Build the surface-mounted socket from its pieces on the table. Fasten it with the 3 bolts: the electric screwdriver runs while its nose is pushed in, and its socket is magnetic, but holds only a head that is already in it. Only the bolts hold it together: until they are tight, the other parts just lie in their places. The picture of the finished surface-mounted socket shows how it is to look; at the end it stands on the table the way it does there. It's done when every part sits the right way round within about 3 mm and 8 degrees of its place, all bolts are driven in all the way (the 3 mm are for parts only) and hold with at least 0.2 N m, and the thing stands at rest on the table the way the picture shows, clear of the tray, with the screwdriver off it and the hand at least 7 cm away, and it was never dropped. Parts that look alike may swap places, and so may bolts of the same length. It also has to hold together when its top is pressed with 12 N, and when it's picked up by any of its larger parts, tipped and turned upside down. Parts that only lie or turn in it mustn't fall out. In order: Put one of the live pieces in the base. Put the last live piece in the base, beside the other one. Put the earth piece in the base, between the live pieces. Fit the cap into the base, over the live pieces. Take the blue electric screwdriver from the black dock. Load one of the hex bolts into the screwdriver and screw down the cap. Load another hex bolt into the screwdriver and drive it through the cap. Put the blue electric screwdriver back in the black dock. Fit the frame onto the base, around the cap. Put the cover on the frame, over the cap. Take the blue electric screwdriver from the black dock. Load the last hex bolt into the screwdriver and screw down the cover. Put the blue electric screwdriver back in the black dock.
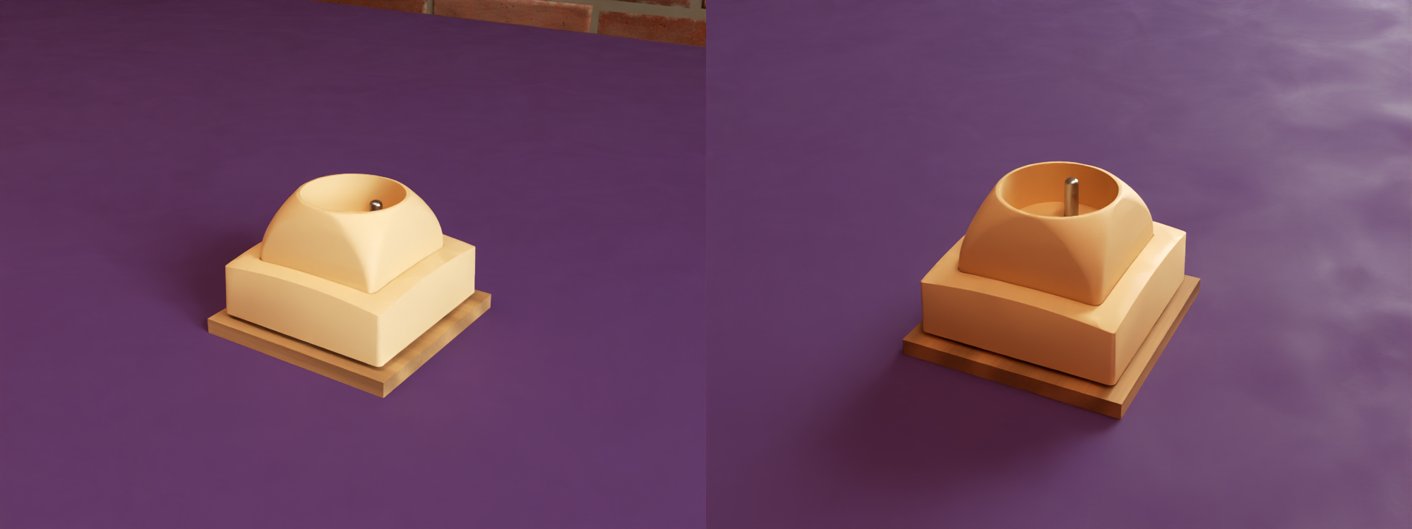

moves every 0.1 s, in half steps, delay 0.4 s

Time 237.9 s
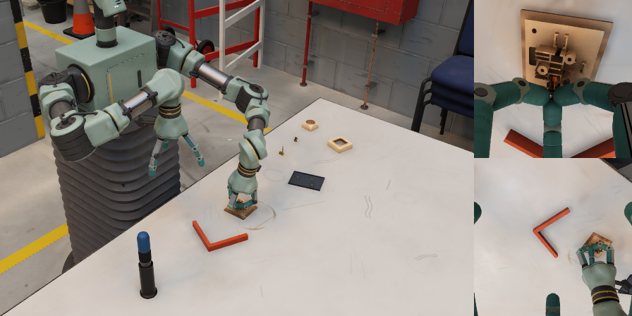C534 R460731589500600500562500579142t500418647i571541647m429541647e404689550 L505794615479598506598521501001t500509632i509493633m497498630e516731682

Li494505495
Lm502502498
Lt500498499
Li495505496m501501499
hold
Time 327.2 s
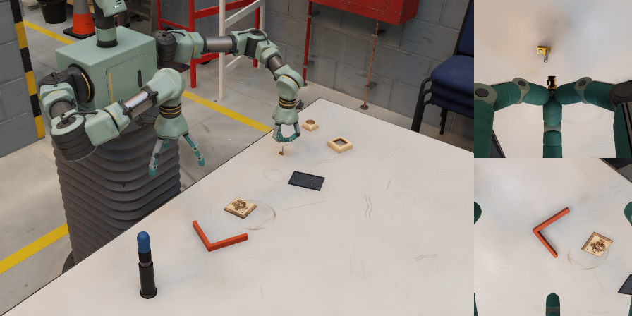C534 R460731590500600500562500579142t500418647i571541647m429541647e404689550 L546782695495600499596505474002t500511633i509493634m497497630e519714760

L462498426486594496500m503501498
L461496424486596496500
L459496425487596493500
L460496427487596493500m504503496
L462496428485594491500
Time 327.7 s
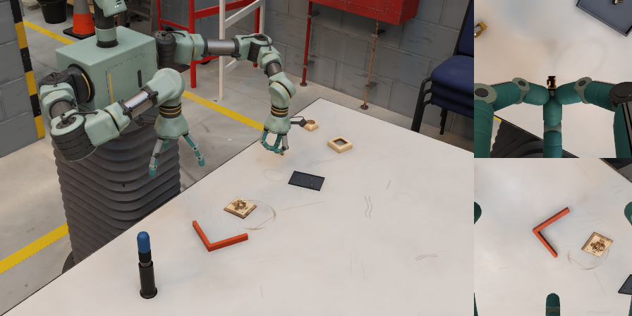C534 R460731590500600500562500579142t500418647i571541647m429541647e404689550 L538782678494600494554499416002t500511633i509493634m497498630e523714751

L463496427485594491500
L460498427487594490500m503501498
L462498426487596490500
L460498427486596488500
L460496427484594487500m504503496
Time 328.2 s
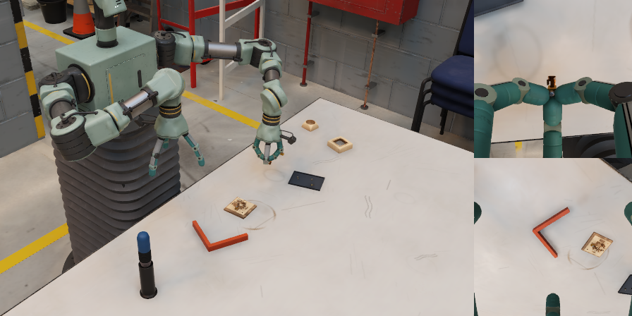C534 R460731590500600500562500579142t500418647i571541647m429541647e404689550 L530782662493599489484488402002t500511633i509493634m497498630e526715739

L460496427484594487500
L460496427486594486500
L460500427486592486500m503501498
L461504431485590484500
L469516441487576487500m503503496
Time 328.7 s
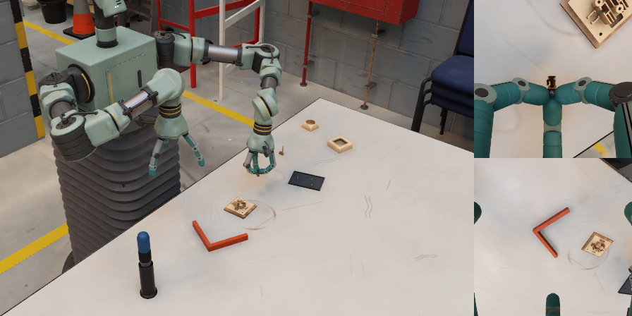C534 R460731590500600500562500579142t500418647i571541647m429541647e404689550 L522782645491598484422484440002t500511633i509493634m497498630e528714726

L474530454489560489500
L484542470492538493500
L490548485496522495500
L496540495
L498528501
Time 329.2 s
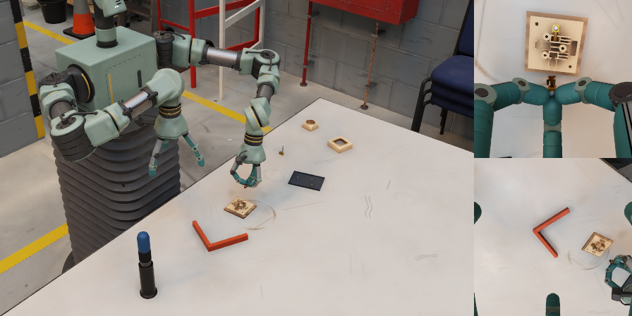C534 R460731589500600500562500579142t500418647i571541647m429541647e404689550 L514784630490598481400490503002t500511633i509493634m497498630e528713711

L498512501
Lt499492494
hold
hold
hold
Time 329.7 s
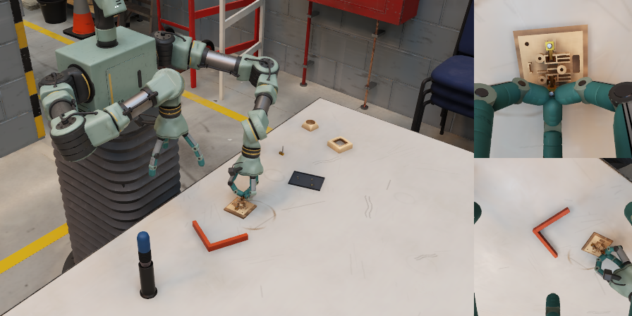C534 R460731590500600500562500579142t500418647i571541647m429541647e404689550 L513793627490597480402493517002t500511633i509493634m497498630e527718707

hold
hold
hold
hold
hold
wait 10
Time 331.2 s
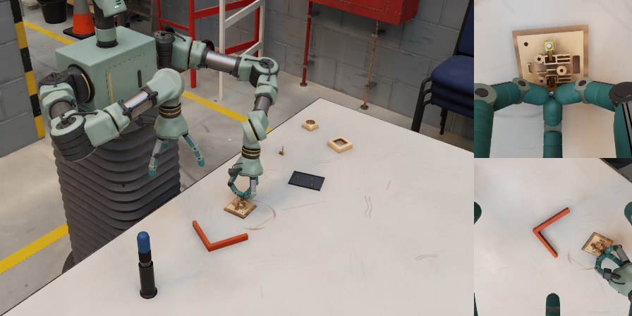C534 R460731590500600500562500579142t500418647i571541647m429541647e404689550 L512794627490597480402493516002t500511633i509493634m497498630e527719707

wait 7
Lt499492494
Lt499492494
Lt499492494
Lt499492494
Lt499492494
Lt499492494
Lt499492494
Lt499492494
Lt499492494
Lt499492494
Lt499492494
Lt499492494
Lt499492494
Lt499492494
Lt499492494
Lt499492494
L498498501505496496500t499492494
L500498503509492493500
L500498503508492491500
hold
L498498501
hold
L500498500
hold
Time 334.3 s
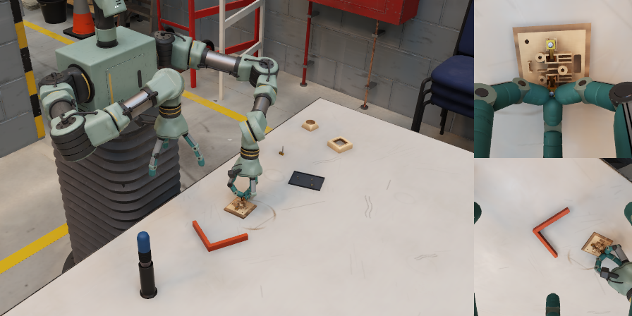C534 R460731590500600500562500579142t500418647i571541647m429541647e404689550 L513794627494598483401496513002t500511633i509493634m497498630e527718704

L498498501
L497500502t499492495
L495498504t499492495
L495498504
hold
hold
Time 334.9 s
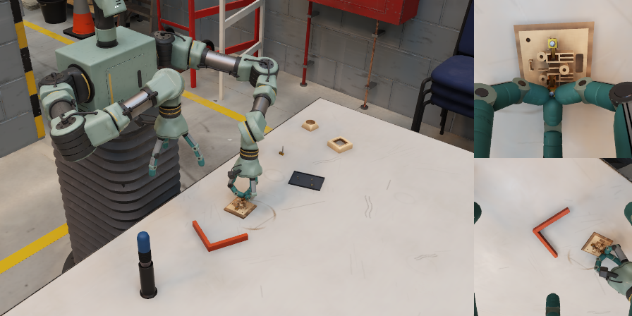C534 R460731590500600500562500579142t500418647i571541647m429541647e404689550 L513794627495599484401497512002t500511633i509493634m497498630e527717704

L498498501
L500498500
hold
L502498499
L500498500
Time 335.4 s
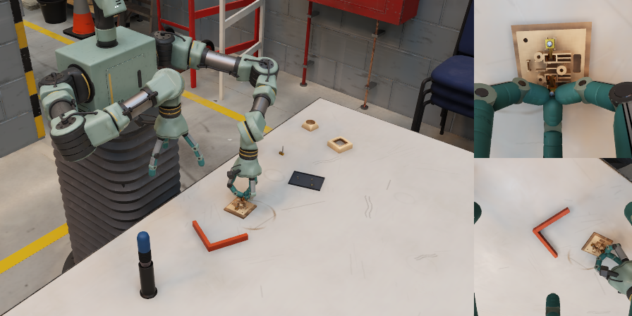C534 R460731590500600500562500579142t500418647i571541647m429541647e404689550 L513794627495599484401497512002t500511633i509493634m497498630e527718704

hold
hold
L497498502
hold
hold
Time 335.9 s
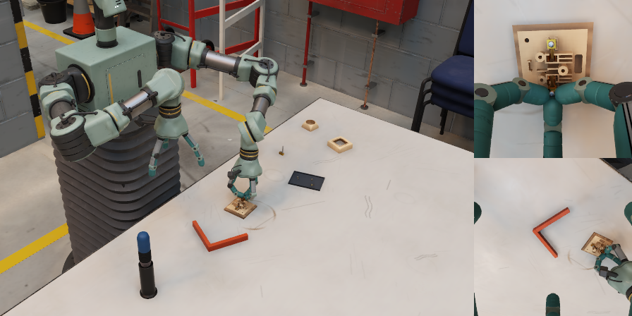C534 R460731590500600500562500579142t500418647i571541647m429541647e404689550 L513794627495599484401497512002t500511633i509493634m497498630e527718704

L497498502
hold
L498498501
Lt499492495
Lt499492495
L498498501t499492495
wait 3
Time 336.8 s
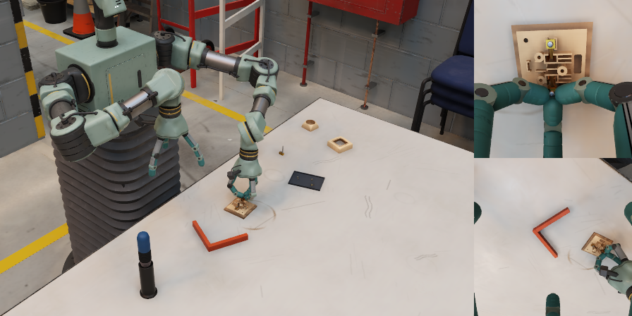C534 R460731590500600500562500579142t500418647i571541647m429541647e404689550 L513794627495599484401497512002t500511633i509493634m497498630e527718704

Lt499492495
Lt499492495
Lt499492495
Lt499492495
Lt499492495
Lt499492495
Lt499492495
Lt499492495
Lt499492495
Lt499492495
Lt499492495
Lt499492495
Lt499492495
Lt499492495
Lt499492495
Lt499492495
Lt499492495
Lt499492495
Lt499492495
Lt499492495
Lt499492495
Lt499492495
Lt499492495
Lt499492495
Lt499492495
Lt499492495
Lt499492495
Lt499492495
Lt499492495
Lt499492495
Lt499492495
Lt499492495
Lt499492495
Lt499492495
Lt499492495
Lt499492495
L500500503498500504500t499492495
L500502503495502509500t499492495
Lt499492495
L500502503t499492495
L498502501t499492495
L498504501t499492495
Lt499492495
L498502501t499492495
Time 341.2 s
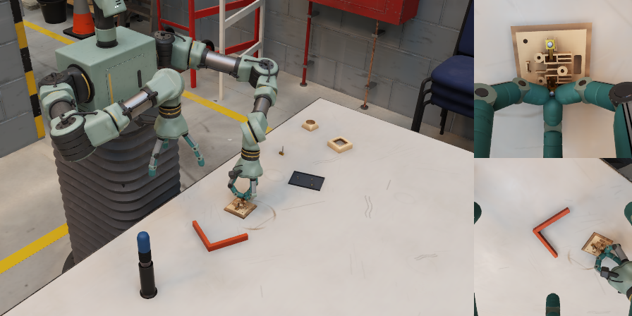C534 R460731590500600500562500579142t500418647i571541647m429541647e404689550 L513795627491598482401493513002t500511633i509493634m497498630e527719706

L498502501t499492495
L498502501t499492495
Lt499492495
Lt499492495
L498500501t499492495
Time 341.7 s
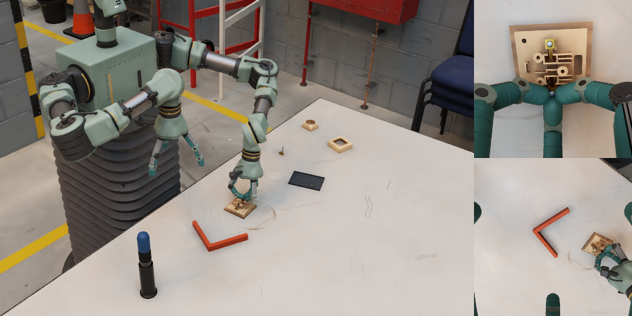C534 R460731590500600500562500579142t500418647i571541647m429541647e404689550 L513796627491598482401493513002t500511633i509493634m497498630e527720706

Lt499492495
Lt499492495
L498498501t499492495
Lt499492495
Lt499492495
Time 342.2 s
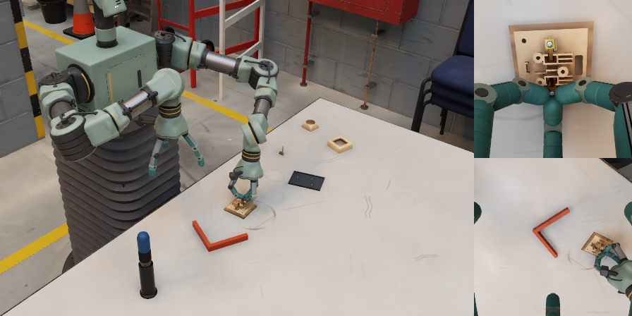C534 R460731590500600500562500579142t500418647i571541647m429541647e404689550 L513797627491598481401493513002t500511633i509493634m497498630e526720706

Lt499492495
Lt499492495
Lt499492495
Lt499492495
Lt499492495
Lt499492495
Lt499492495
Lt499492495
Lt499492495
Lt499492495
Lt499492495
Lt499492495
Lt499492495
Lt499492495
Lt499492495
Lt499492495
Lt499492495
Lt499492495
Lt499492495
Lt499492495
Lt499492495
Lt499492495
Lt499492495
Lt499492495
Lt499492495
Lt499492495
Lt499492495
Lt499492495
Lt499492495
Lt499492495
Lt499492495
Lt499492495
Lt499492495
Lt499492495
Lt499492495
Lt499492495
Lt499492495
Lt499492495
Lt499492495
Lt499492495
Lt499492495
Lt499492495
Lt499492495
Lt499492495
Lt499493495i493507494m503502497
Lt500497498i498505497m501501499
Lt500501500i501500500m499500500
Lt500502500i502499500m498499500
Lt500503500i503498500m497498500
Lt500504500i504498500m496498500
Lt500504500
Lt500504500i501499500
Lt500503501
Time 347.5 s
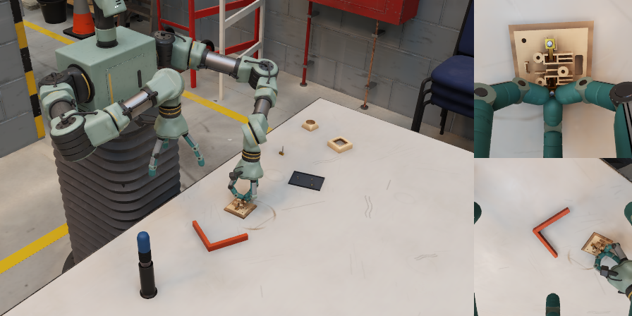C534 R460731590500600500562500579142t500418647i571541647m429541647e404689550 L513797627491598482401493513003t500512633i510493633m496498630e526720706

hold
hold
hold
hold
hold
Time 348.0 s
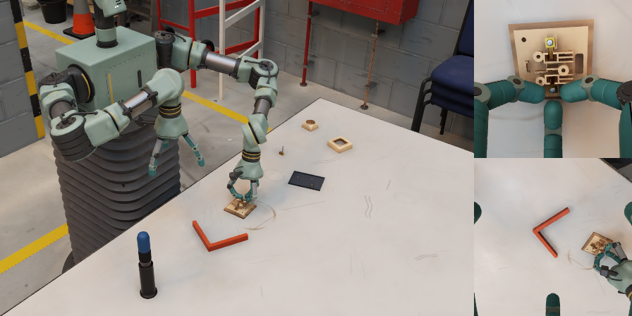C534 R460731590500600500562500579142t500418647i571541647m429541647e404689550 L513797627491598482401493513012t500517633i513490633m492496630e526720706

hold
Lt500500501
hold
Lt500499500
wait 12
L498496501
L498492501
L498486501
L498474501t500499500i500501500m497498501
L498462501m496498502
L497452502t500499499i500502499m496498502
L497452502
L497458500
L497470500m499499501
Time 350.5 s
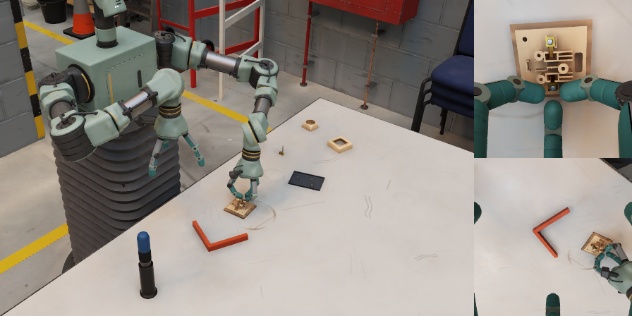C534 R460731590500600500562500579142t500418647i571541647m429541647e404689550 L513795627491598482401493513012t500516633i513491633m492495630e527719706

hold
hold
hold
hold
hold
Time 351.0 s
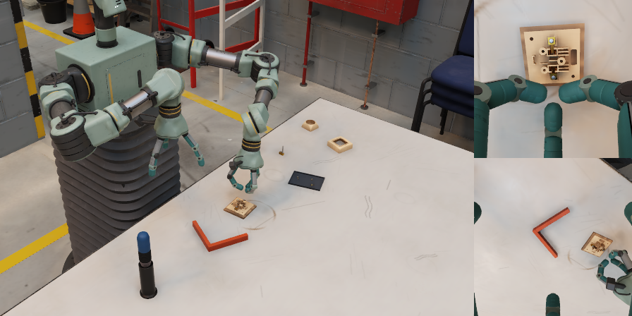C534 R460731590500600500562500579142t500418647i571541647m429541647e404689550 L513786627491598482401493513014t500515633i513492633m488493632e528714707

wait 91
Lt500505505i504498505m495497505
Lt500520513i520489514m479488514
Lt500543516i537479516m463479516
Lt500554510i547473510m453473510
Lt500544502i541476501m459476501
Lt500528497i526485497m474485497
hold
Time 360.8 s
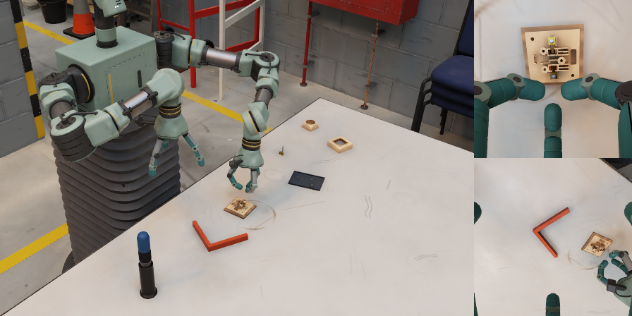C534 R460731590500600500562500579142t500418647i571541647m429541647e404689550 L513785627491598482401493513026t500521638i518490638m482490638e528713707

hold
hold
Lt500501500
hold
hold
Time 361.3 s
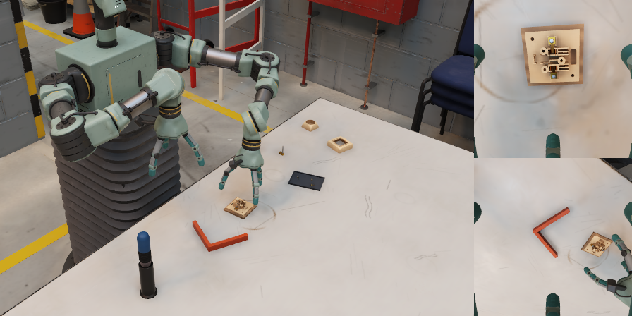C534 R460731590500600500562500579142t500418647i571541647m429541647e404689550 L513785627491598482401493513142t500580647i570460647m430460647e528713707

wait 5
L500496503t500499500
L502488509
L506478521t500496500i497501500m502501500
L518470542t500495500i496502500m504502500
L528466565503502498500t500493500i493504500m507504500
L541470588505504496500t500489500i490506500m509505500
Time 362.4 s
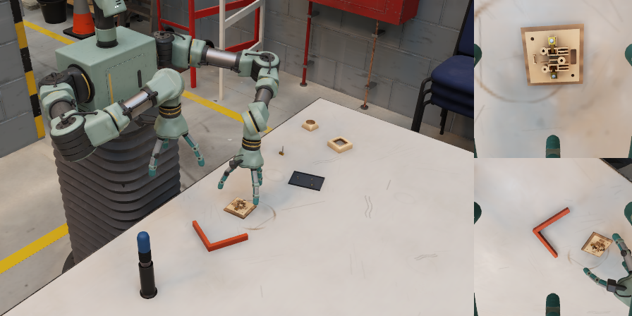C534 R460731590500600500562500579142t500418647i571541647m429541647e404689550 L513785627491598482401493513142t500582647i571459647m430459647e528713707

L546480604508506497500t500496501i497502501m503502501
L552488614509506495500t500488502i483510503m517510503
L553494619509506495500t500481502i474515502m526515502
L554496620509506495500t500472500i463521498m537521498
L556498619509504495500t500472497i466520493m534520493
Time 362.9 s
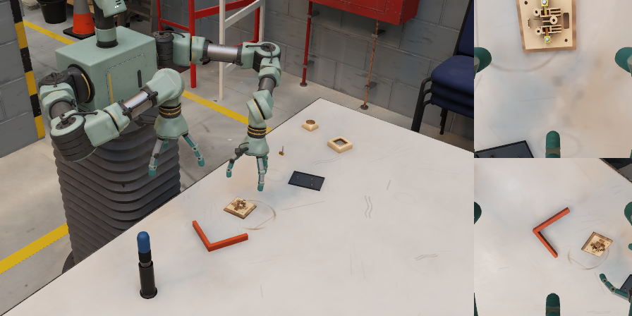C534 R460731590500600500562500579142t500418647i571541647m429541647e404689550 L519780640492598483401494515126t500571647i561465647m438464647e529709717

L556498619511504494500t500469491i468519484m533519484
L554496618511506494500t500472490i475514485m525514485
L553496619511506494500t500474490i479512487m521512487
L553498619509506495500t500478492i485508493m515508493
L551502613509506495500t500485496i489506497m511506497
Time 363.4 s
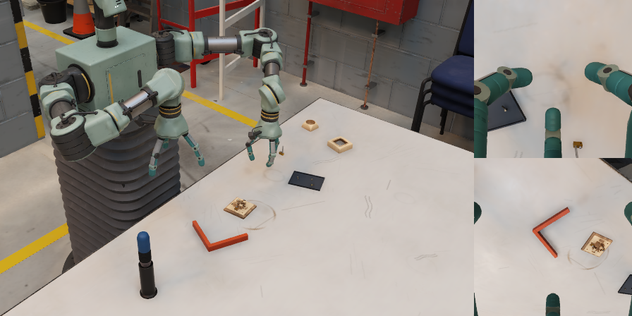C534 R460731590500600500562500579142t500418647i571541647m429541647e404689550 L531779666495599490402497518047t500540647i523487646m476486646e527705738

L546508601509506495500t500489497i486505494m514506494
L536516578t500487495i482507491m517508491
L526524559505502496500t500483492i479509487m521510487
L513526533t500506506i508492509m492493509
L506522513
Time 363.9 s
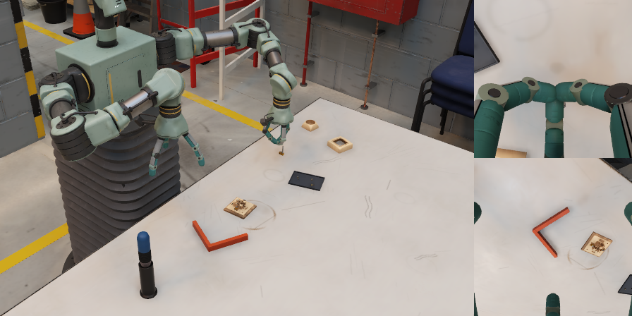C534 R460731590500600500562500579142t500418647i571541647m429541647e404689550 L544779692498600497403499523000t500510639i506499637m494499637e521703757

L500514503502500499500i508493506
Lm495497502
hold
Lt500501500
hold
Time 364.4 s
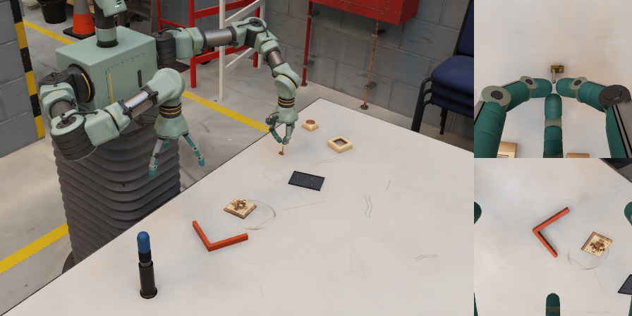C534 R460731590500600500562500579142t500418647i571541647m429541647e404689550 L548785702500600499403500524010t500513646i511494645m489494646e518704763

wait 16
L497498500
L497502500
L496508501
L497514502
L497518502
L497520502
L497518500
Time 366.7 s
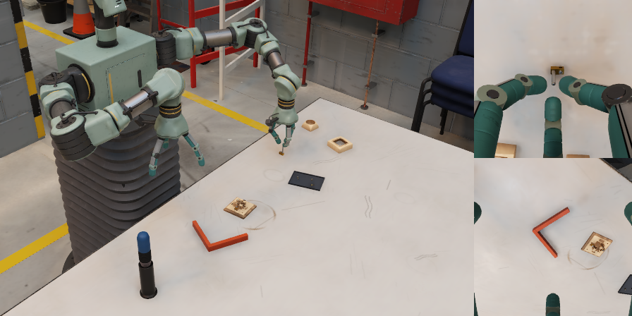C534 R460731590500600500562500579142t500418647i571541647m429541647e404689550 L548786702500600500403500524016t500516646i514492646m486492646e518704762

L497512500
L497508500
hold
hold
hold
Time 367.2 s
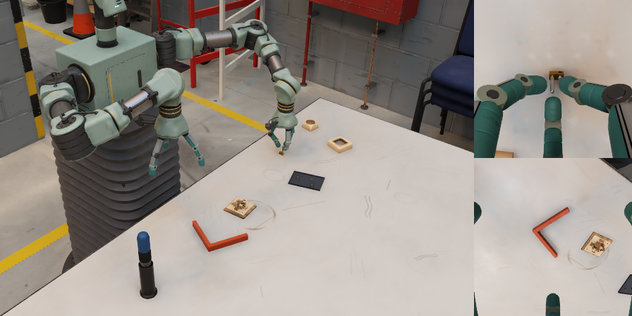C534 R460731590500600500562500579142t500418647i571541647m429541647e404689550 L548790702500600500403500524016t500516646i514492646m486492646e519706762

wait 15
Lt500496500i496502500m504502500
hold
Lt500496500i496503500m504502500
Lt500499500i498501499m502501499
Lt500491496i489507493m512507493
Lt500482490i478513484m522513484
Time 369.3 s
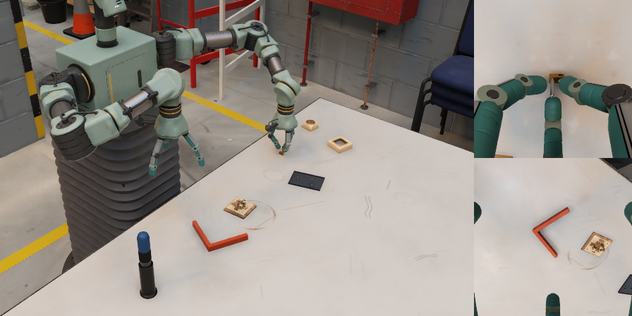C534 R460731590500600500562500579142t500418647i571541647m429541647e404689550 L548792702500600500403500524015t500515646i513492647m487492647e519707762

Lt500477485i473516477m528516477
Lt500479486i475514479m525514479
Lt500480487i477513481m523514481
Lt500481487i479512483m518515484
Lt500482488i479511484m515516485
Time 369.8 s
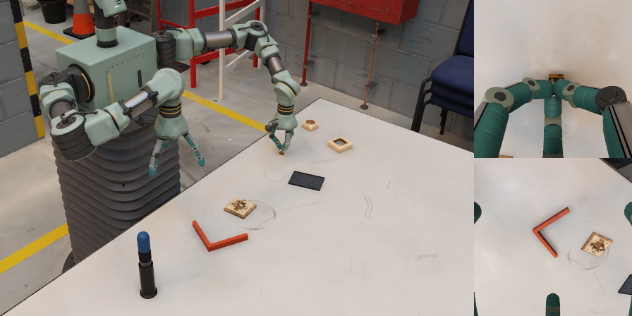C534 R460731590500600500562500579142t500418647i571541647m429541647e404689550 L548792702500600500403500524000t500509645i506496644m494496644e519707762

Lt500482489i480510485m514516486
hold
Lt500481488m514517486
hold
Lm513518486
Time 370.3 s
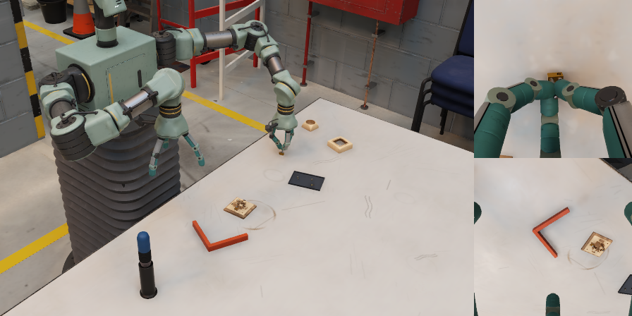C534 R460731590500600500562500579142t500418647i571541647m429541647e404689550 L548792702500600500403500524000t500509645i505498643m498495643e519707761

Li481509486m513518487
Lt500484490i483508488m510517489
Lt500487492i488506491m509515490
Lt500491495i490504493m513505492
Lt500492496i491504495m511504494
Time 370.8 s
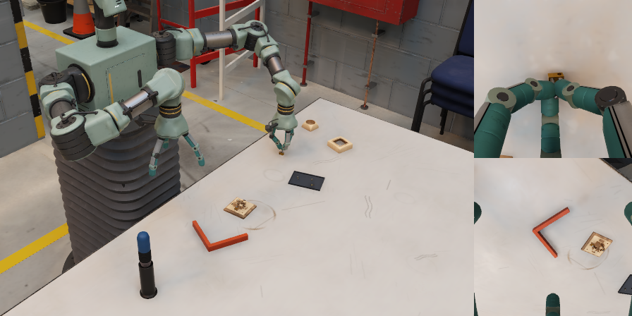C534 R460731590500600500562500579142t500418647i571541647m429541647e404689550 L548792702500600500403500524000t500509645i505498643m497495643e519707761

Lt500493496i492503495m510503494
Lm510504494
Lt500492496i491504495
hold
hold
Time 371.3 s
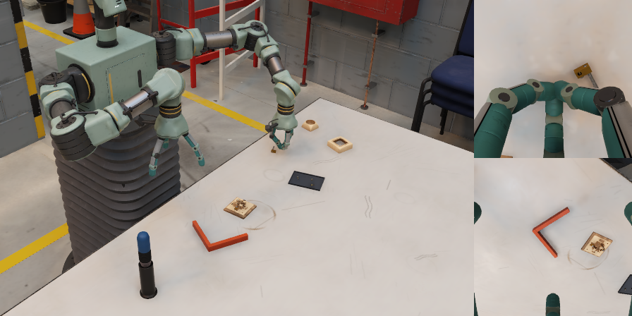C534 R460731590500600500562500579142t500418647i571541647m429541647e404689550 L548792702500600500403500524000t500507645i504499643m495498644e519707762

Lt500493496i492504495
Lt500494497i493503496m509504495
Lm508504495
L496498498i494503497m508503496
Lt500494497
Li494502497
hold
hold
Li494503497
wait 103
Lm507504496
Lt500501500i499499500m502500499
Lt500520507i518489508m482489507
Lt500547508i538477510m456474508
Lt500560504i554468506m449470505
Lt500550497i546473499m450471496
Lt500530494i531482495m468481493
Lt500516495i520489493
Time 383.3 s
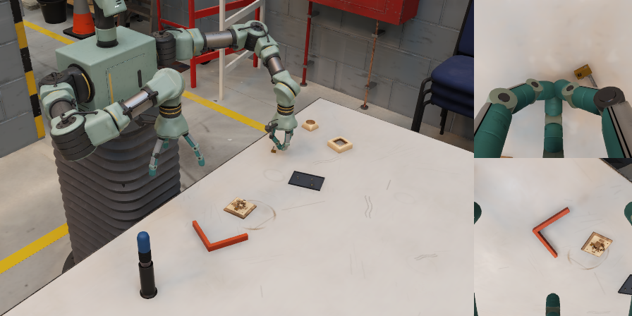C534 R460731590500600500562500579142t500418647i571541647m429541647e404689550 L548792702500600500403500524002t500511647i506497645m492496646e519707761

Lt500509497
hold
Lt500503499
Li501499500
Lt500499500
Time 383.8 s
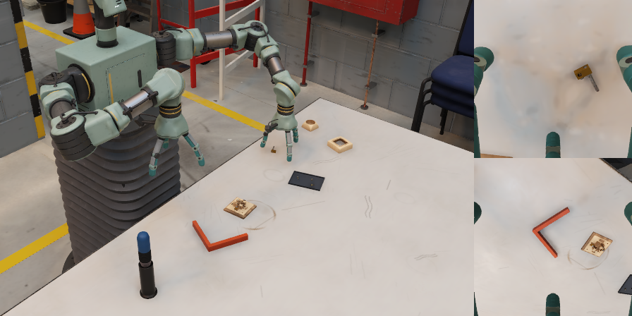C534 R460731590500600500562500579142t500418647i571541647m429541647e404689550 L548792702500600500403500524138t500577648i564463649m432461648e519707761

Lt500499500
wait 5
Lt500498500i498501500m501501500
L496496501500492500500t500494502i493504503m507504503
L493494501500482500500t500483505i478513506m522513506
L491494502500462500500t500473505i465520505m535520505
L487492503500442500500t500466503i456525500m544525500
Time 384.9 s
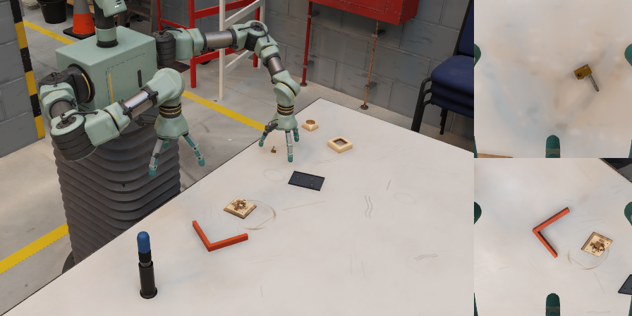C534 R460731590500600500562500579142t500418647i571541647m429541647e404689550 L548792702500600500403500524142t500582646i571459647m429459647e519707761

L482492504500424500500t500479500i472516498m528516498
L480490503502412499500t500481496i477513492m523513492
L480490503502406499500t500481491i484509487m516509487
L480490503500402500500t500476489i482511485m518510485
L480490503500402500500t500478489i486508488m513508488
